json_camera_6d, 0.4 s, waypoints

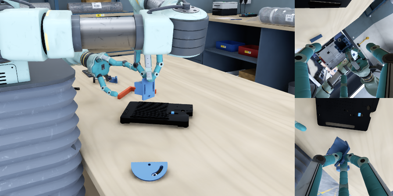R 8 -61 902, 7 94 33, 84 12 -53, 0, tips 0 -11 145, 1 2 144, -4 2 142. L -89 -78 985, 75 37 -54, 66 -39 64, 117, tips 0 67 147, 58 -34 147, -58 -34 147. Base. Camera 438, -1 -94 -34
{"right": {"position": [0.008, -0.061, 0.902], "rotation": [0.535, -0.318, 0.783, 0.842, 0.123, -0.526], "gripper": 0.000, "thumb": [0.000, -0.011, 0.145], "index": [0.001, 0.002, 0.144], "middle": [-0.004, 0.002, 0.142]}, "left": {"position": [-0.089, -0.078, 0.985], "rotation": [-0.023, 0.840, 0.541, 0.659, -0.394, 0.641], "gripper": 0.117, "thumb": [0.000, 0.067, 0.147], "index": [0.058, -0.034, 0.147], "middle": [-0.058, -0.034, 0.147]}, "base": [0.000, 0.000, 0.000]}

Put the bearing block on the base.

{"right": {"position": [-0.017, -0.088, 0.953], "rotation": [0.612, -0.269, 0.744, 0.791, 0.203, -0.577], "gripper": 0.017, "thumb": [0.000, 0.009, 0.133], "index": [-0.020, -0.012, 0.124], "middle": [0.015, -0.009, 0.127]}, "left": {"position": [-0.094, -0.070, 0.991], "rotation": [-0.025, 0.927, 0.373, 0.643, -0.271, 0.716], "gripper": 0.117, "thumb": [0.000, 0.067, 0.147], "index": [0.058, -0.033, 0.147], "middle": [-0.058, -0.033, 0.147]}, "base": [0.000, 0.000, 0.000]}
